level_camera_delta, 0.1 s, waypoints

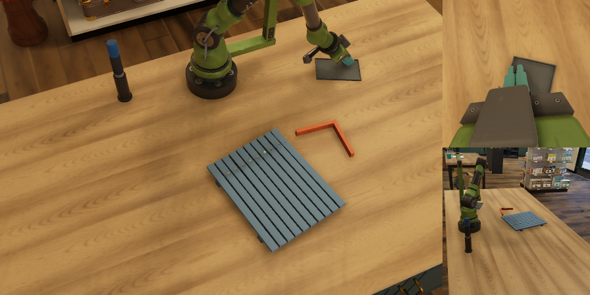R 422 1149 1168, 62 75 23, 35 0 -94, 6. Camera 1171, 0 82 57, 100 1 0

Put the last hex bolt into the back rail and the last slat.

R498480497500501500501
